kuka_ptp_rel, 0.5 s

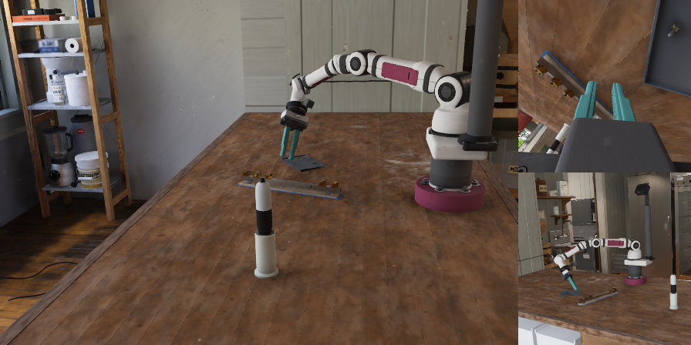R joints 40 75 40 -1 106 -22, 456 -214 56, 11 62 -77, -84 -35 -40, 18. Camera 206 1356 516, 20 -93 -31, -98 -20 -4

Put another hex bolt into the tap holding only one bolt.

PTP_REL {A1 1.75, A2 -1.38, A3 -2.25, A4 -9.60, A5 -7.48, A6 -8.42}
